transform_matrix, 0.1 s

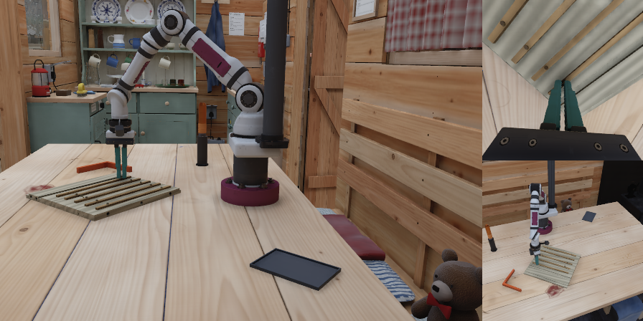R 385 -154 794, 1 0 -100, 100 2 1, 5. Camera 188 1221 1149, -13 -97 -22, -99 12 2
matrix: -0.023 1.000 0.007 0.385 1.000 0.023 0.001 -0.154 0.001 0.007 -1.000 0.794; gripper: 0.005

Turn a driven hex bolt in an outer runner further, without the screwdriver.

matrix: -0.038 0.999 0.005 0.385 0.999 0.038 0.001 -0.154 0.001 0.005 -1.000 0.787; gripper: 0.000
